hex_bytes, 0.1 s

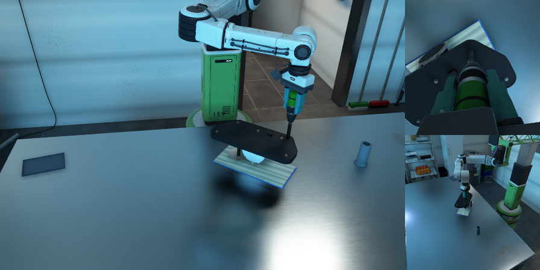R 300 585 1060, 0 100 0, 60 0 -80, 36. Base. Camera 844, 0 55 84, 100 0 0

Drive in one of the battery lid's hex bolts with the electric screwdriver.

800800800800800800FFF800800800
